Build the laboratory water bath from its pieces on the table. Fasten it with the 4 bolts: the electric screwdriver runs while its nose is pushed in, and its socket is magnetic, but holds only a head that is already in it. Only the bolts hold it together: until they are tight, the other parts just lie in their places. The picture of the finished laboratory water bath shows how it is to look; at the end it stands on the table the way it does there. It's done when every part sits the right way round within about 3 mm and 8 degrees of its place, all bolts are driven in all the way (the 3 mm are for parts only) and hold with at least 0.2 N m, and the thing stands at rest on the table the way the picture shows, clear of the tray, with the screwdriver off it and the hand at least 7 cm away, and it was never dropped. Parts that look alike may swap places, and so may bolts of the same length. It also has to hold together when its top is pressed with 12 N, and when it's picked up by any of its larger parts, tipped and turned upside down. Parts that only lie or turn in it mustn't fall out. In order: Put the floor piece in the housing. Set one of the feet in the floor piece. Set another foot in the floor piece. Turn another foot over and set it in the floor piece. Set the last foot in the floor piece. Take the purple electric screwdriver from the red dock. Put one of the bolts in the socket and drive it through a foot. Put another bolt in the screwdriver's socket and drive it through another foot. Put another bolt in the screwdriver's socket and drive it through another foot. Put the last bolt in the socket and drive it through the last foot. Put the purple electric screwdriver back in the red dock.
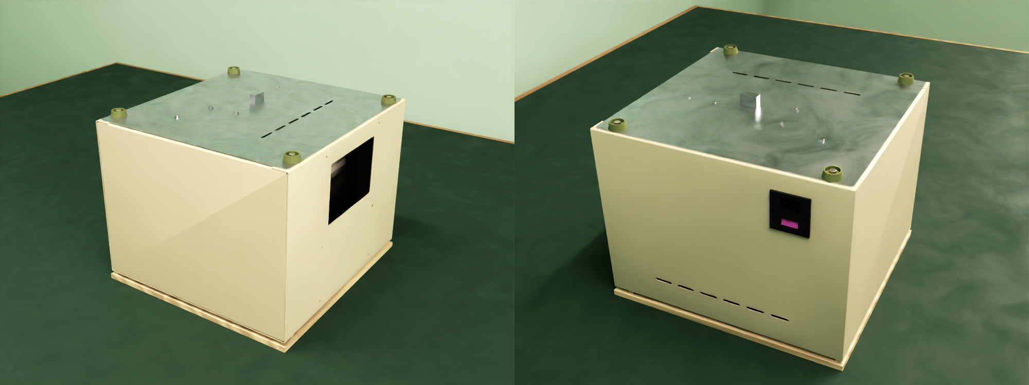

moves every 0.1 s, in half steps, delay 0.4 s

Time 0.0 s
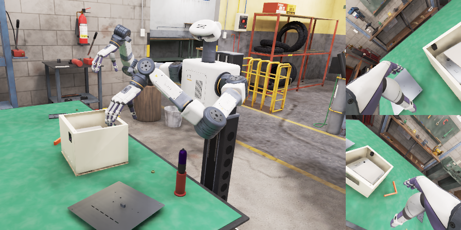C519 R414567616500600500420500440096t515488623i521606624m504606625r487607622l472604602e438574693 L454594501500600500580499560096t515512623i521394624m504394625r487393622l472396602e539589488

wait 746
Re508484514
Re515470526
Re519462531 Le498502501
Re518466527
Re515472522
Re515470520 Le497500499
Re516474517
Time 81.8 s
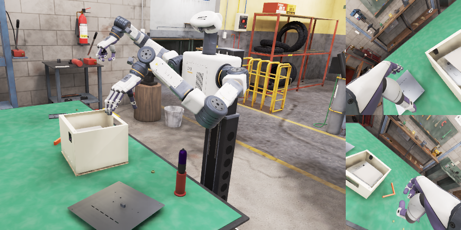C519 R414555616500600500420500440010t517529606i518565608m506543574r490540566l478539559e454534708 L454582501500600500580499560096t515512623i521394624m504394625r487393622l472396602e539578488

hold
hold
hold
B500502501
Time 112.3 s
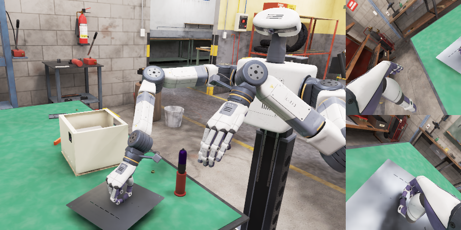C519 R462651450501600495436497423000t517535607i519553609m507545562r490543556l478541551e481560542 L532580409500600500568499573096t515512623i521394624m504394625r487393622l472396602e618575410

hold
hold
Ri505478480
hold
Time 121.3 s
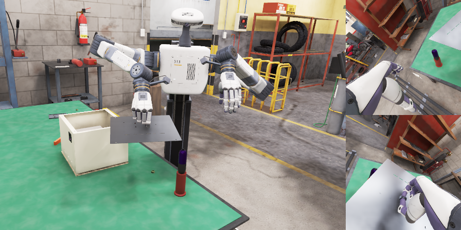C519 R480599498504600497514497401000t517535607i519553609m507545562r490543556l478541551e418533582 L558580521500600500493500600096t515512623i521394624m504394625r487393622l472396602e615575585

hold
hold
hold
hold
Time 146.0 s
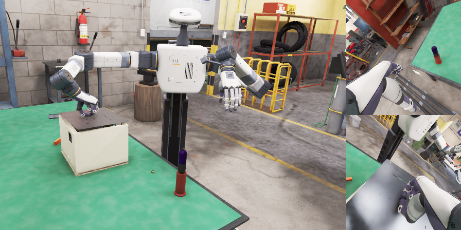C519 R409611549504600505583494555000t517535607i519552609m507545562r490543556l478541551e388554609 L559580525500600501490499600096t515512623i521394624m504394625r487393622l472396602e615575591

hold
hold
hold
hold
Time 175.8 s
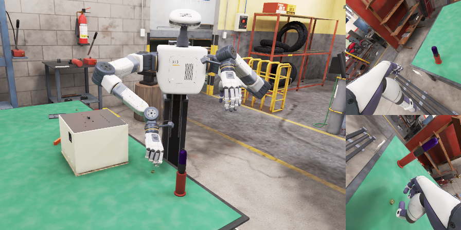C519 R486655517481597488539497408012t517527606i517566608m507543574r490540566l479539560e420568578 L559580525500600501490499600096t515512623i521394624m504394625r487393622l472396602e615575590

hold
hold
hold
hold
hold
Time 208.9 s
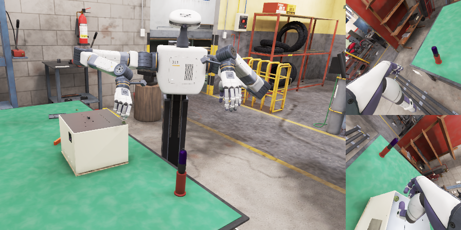C519 R448608539479597488537497407014t517527606i517567608m507544574r490540566l479539559e384550618 L559580525500600501490499600096t515512623i521394624m504394625r487393622l472396602e614575590

R502478499
R502490499
hold
hold
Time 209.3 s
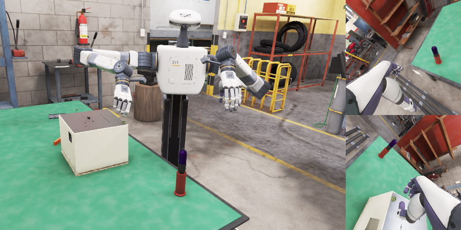C519 R448603539479597488537496407014t517527606i517567608m507544574r490540566l479539559e383549619 L559580525500600501490499600096t515512623i521394624m504394625r487393622l472396602e614575590

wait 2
B500500498
B501501493
B502501485
B503502477
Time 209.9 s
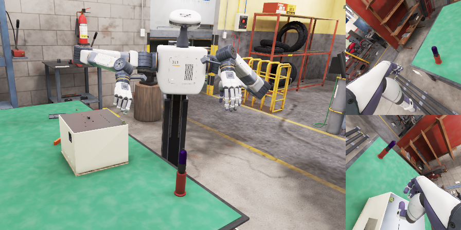C519 R448602539479597488537497407014t517527606i517567608m507544574r490540566l479539559e383549619 L559580525500600501490499600096t515512623i521394624m504394625r487393622l472396602e614575590

B503503468
B505503460
B506504453
B507505445
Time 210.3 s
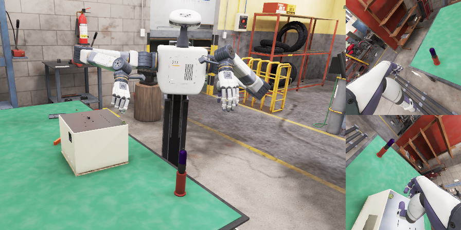C519 R444602541479597489533497406014t517527606i517567608m507544574r490540566l479539559e382549623 L554580523500600501494499600096t515512623i521394624m504394625r487393622l472396602e612575586

B507506439
B507507434
B508507429
B508509424
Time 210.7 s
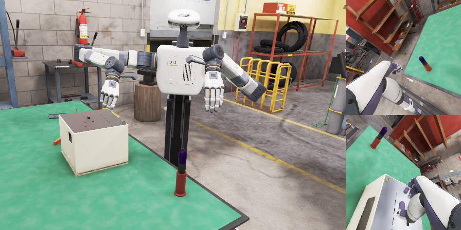C519 R430602549478597491522496403014t517527606i517567608m507544574r490540566l479539559e379549635 L537580517500600501506499600096t515512623i521394624m504394625r487393622l472396602e604575575

B508510422
B508510420
B507511418
B507512416
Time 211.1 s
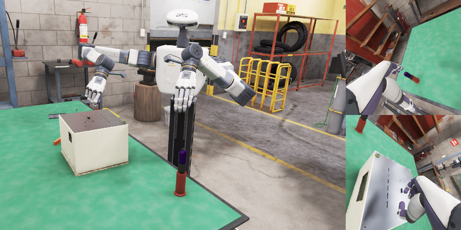C519 R409601566476597496502496400014t517527606i517567608m507544574r490540566l479539559e377549659 L508580513500600501526499596096t515512623i521394624m504394625r487393622l472396602e585575557

B506513417
B505513418
B504512420
B503512422
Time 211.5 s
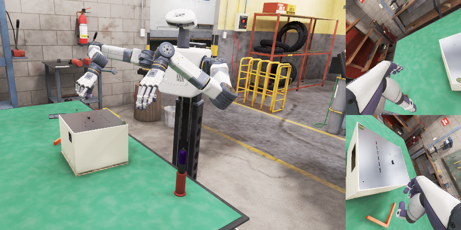C519 R389602594476597503475496403014t517527606i517567608m507544574r490540566l479539559e385549697 L470580517500600501552499586096t515512623i521394624m504394625r487393622l472396602e553575536

B502511427
B502511430
B501510435
B500509441
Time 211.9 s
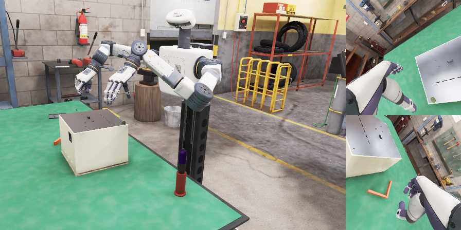C519 R380602624478597508452496412014t517527606i517567608m507544574r490540566l479539559e400549725 L440580530501600501571499571096t515512623i521394624m504394625r487393622l472396602e525575529

B500507448
B500506456
B500505463
B499504471
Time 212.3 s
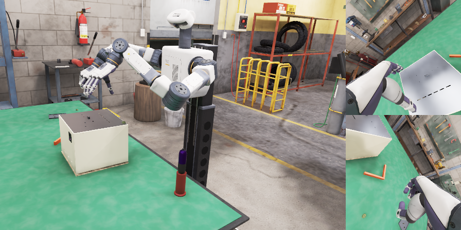C519 R379602647479597512438496422014t517527606i517567608m507544574r490540566l479539559e414549741 L421580544501600500582499557096t515512623i521394624m504394625r487393622l472396602e507575528

B499503479
B500502488
hold
hold
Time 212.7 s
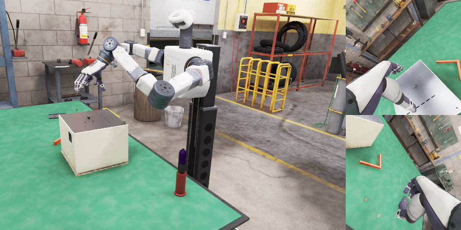C519 R381602666481597515428496431014t517527606i517567608m507544574r490540566l479539559e431549756 L408580558501600500589499546096t515512623i521394624m504394625r487393622l472396602e489575531

hold
hold
hold
hold
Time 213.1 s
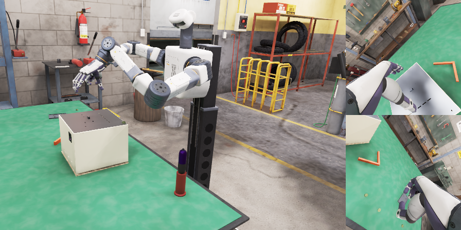C519 R381602669482597515426496433014t517527606i517567608m507544574r490540566l479539559e433549757 L407580560501600500590499544096t515512623i521394624m504394625r487393622l472396602e487575531

hold
hold
hold
hold
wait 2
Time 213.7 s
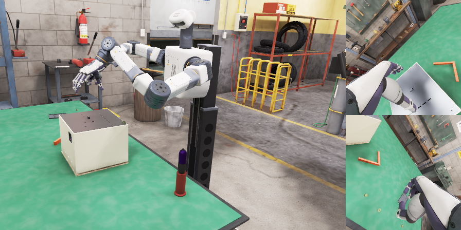C519 R381602669482597515426497433014t517527606i517567608m507544574r490540566l479539559e433549757 L407580560500600500590499544096t515512623i521394624m504394625r487393622l472396602e487575531

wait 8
R499504498
R500520496500504500500
R501542491500508500500
R505568485500512500500
R508586482500514500500
R510596483500518500500
R508598484498518501500e464520459
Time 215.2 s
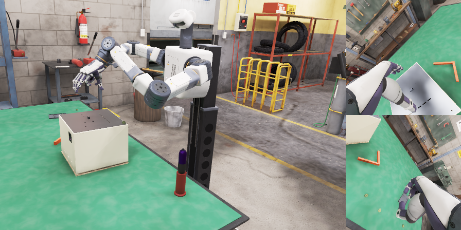C519 R381605668482597516424496435014t517527606i517567608m507544574r490540566l479539559e432550756 L407580560500600500590500544096t515512623i521394624m504394625r487393622l472396602e487575531

R507600484498518501500
R507602484498518501500
R505604485500518500500
R504600483500518500500e466542445
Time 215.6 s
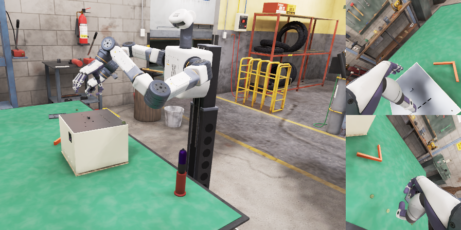C519 R383623665484597517417496444014t517527606i517567608m507544574r490540566l479539559e425554749 L407580560501600500590499544096t515512623i521394624m504394625r487393622l472396602e487575531

R504592483500518500500
R504580483500516500500
R505560485500512500500
R504542490
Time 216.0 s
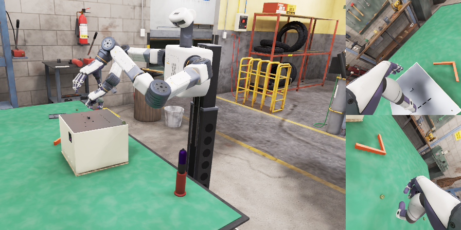C519 R384644662486597519411496454014t517527606i517567608m507544574r490540566l479539559e418561739 L407580560500600500590500544096t515512623i521394624m504394625r487393622l472396602e487575531

R502520495499504503500
hold
R500498500500500500500
hold
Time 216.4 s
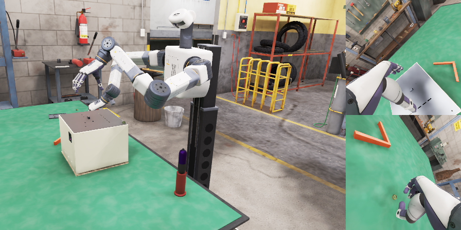C519 R385656659488597520408496462014t517527606i517567608m507544574r490540566l479539559e415567732 L407580560500600500590499544096t515512623i521394624m504394625r487393622l472396602e487575531

hold
hold
hold
hold
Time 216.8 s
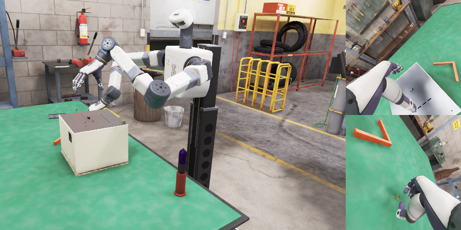C519 R385657658488597520407496463014t517527606i517567608m507544574r490540566l479539559e415569731 L407580560500600500590499544096t515512623i521394624m504394625r487393622l472396602e487575531

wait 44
R500502500
R497510499
R496520495e494506485
R495524493
R498524494
R499520498
R502514499
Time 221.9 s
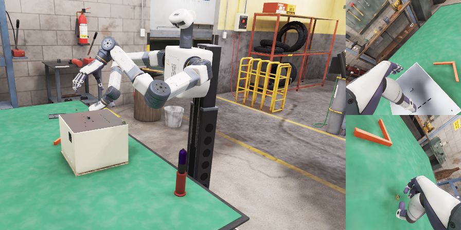C519 R385659658488597520407496463014t517527606i517567608m507544574r490540566l479539559e415570731 L407580560500600500590500544096t515512623i521394624m504394625r487393622l472396602e487575531

R500510500
R499510498
hold
R500506500
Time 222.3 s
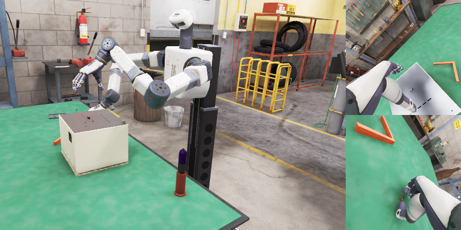C519 R384663658488597520407496463014t517527606i517567608m507544574r490540566l479539559e414572728 L407580560500600500590499544096t515512623i521394624m504394625r487393622l472396602e487575531

Rt501500501
hold
hold
Rt502500501
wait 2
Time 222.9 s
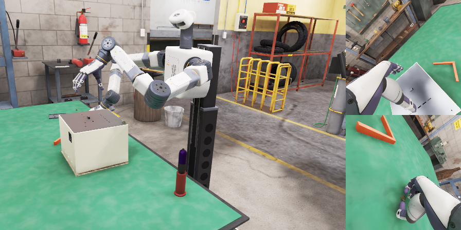C519 R384664657488597520407496463013t516527606i517567608m507544574r490540566l479539559e414572727 L407580560500600500590500544096t515512623i521394624m504394625r487393622l472396602e487576531

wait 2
Rt502505501i501495501
Ri500495500
Rt501504500i501495500
Rt501502500i501495500
Ri501495500
Rt500502500i500495500
Rt500503500i500495500
Rt501500500i500499500
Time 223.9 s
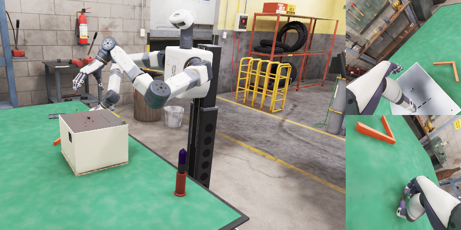C519 R384664657488597519407496463007t517531606i518562608m507544574r490540566l479539559e414572727 L407580560500600500590500544096t515512623i521394624m504394625r487393622l472396602e487576531

Rt501502499i501498499m500500499r500500499l500500499
Rt501503498i501497498m500500497r500500497l501500497
Rt501504498i501496498
Rt500503499m500500497r500500497l501501497
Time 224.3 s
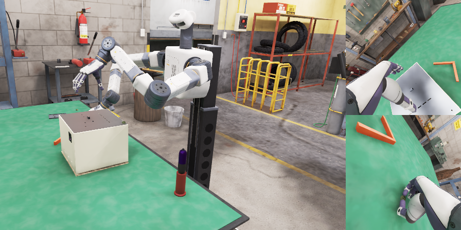C519 R384664657487597519407495463005t517531607i518559608m507544574r490540566l479539559e414572727 L407580560500600500590500544096t515512623i521394624m504394625r487393622l472396602e487575531

Rm500500497r500500497l500500497
Rm500500497l500500498
Rm500500497r500500497l500500498
Rm500500497l500501498
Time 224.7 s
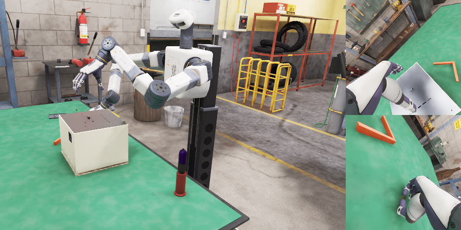C519 R384664657487597519407495463004t517532606i519560608m507544571r490540563l479539556e414572727 L407580560500600500590500544096t515512623i521394624m504394625r487393622l472396602e487575531

Rm500500497r500501498
Rm500501498l500501499
Rr500501499l500501499
Rr500501499
hold
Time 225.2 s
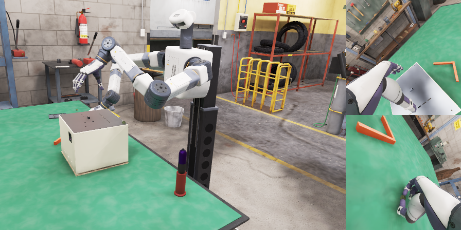C519 R384664657487597519407495463004t517533606i519560608m507544566r490540559l479540553e414572727 L407580560500600500590500544096t515512623i521394624m504394625r487393622l472396602e487575531

Rr499501499
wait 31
R499500503
R499484503
R498460501
R501434497500496500500i500495498e503462518
R504416494500492500500
R507404491500490500500
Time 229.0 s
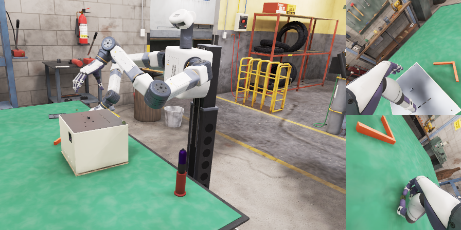C519 R384664657488597519407496463005t517533606i519559608m507545565r489542557l478541552e414572728 L407580560500600500590500544096t515512623i521394624m504394625r487393622l472396602e487576531

R513406479500490500500e503454512
R521416461500488500500
R530430442502486499500
R537442426502486499500
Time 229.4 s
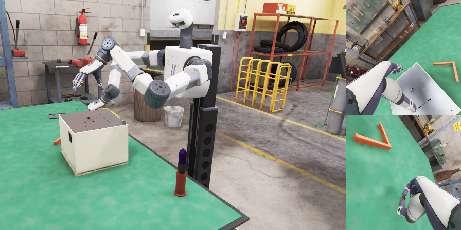C519 R384652657487597519408496460005t517532607i518559608m507545565r489542557l478541552e414566731 L407579560500600500590500544096t515512623i521394624m504394625r487393622l472396602e487575531

R539450417500486500500e475476435
R542454413500486500500 Le496504502
R542456413500486500500e479476424
R542458418500484500500
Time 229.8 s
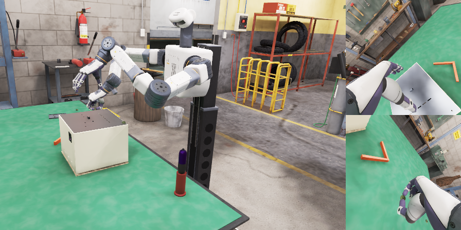C519 R388635650485597518412495453004t517532607i518559608m507545565r489542557l478541552e414558731 L407580560500600500590500544096t515512623i521394624m504394625r487393622l472396602e487575531

R540452419500484500500
R543454420500486500500e490472424
R543456415500486500500
R540458414500486500500
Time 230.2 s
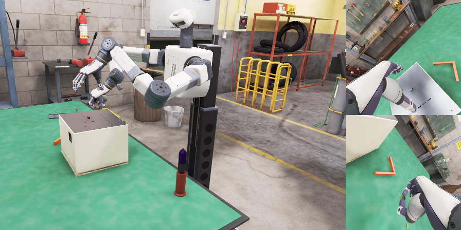C519 R396626633484597517417496445004t517532607i518559608m507545565r489542557l478541552e409555717 L407580560501600500590499544096t515512623i521394624m504394625r487393622l472396602e487576531

R541458410499484498500e503478419
R542456409500484500500
R544454408500486500500
R543456411500486500500e516476418
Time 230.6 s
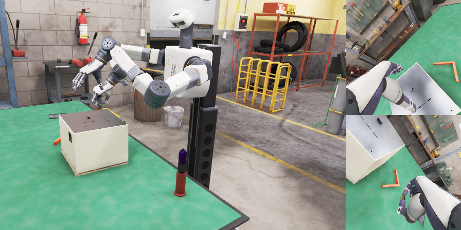C519 R405616614481597515424495435004t517532607i518559608m507545565r489542557l478541552e407548698 L407579560500600500590500544096t515512623i521394624m504394625r487393622l472396602e487575531

R538466419498486501500
R531492439498486501500
R521518463500488500500
R508532484
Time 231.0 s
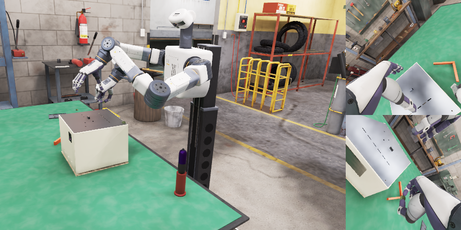C519 R414607596480597514431496428004t517532607i518559608m507545565r489542557l478541552e409543681 L407580560501600500590499544096t515512623i521394624m504394625r487393622l472396602e487575531

R500530496500496500500
hold
R500504500
hold
